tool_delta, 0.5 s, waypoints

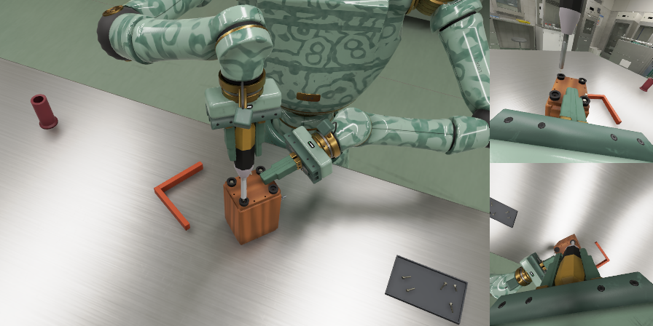R 1 620 531, 3 99 -13, -97 -1 -25, 33. L 47 776 593, -87 21 -45, -46 2 89, 0. Base. Camera 933, 0 78 63, 100 0 0

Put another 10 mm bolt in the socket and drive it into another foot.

R496500509500500500467 L484500503500495499500 B500500500
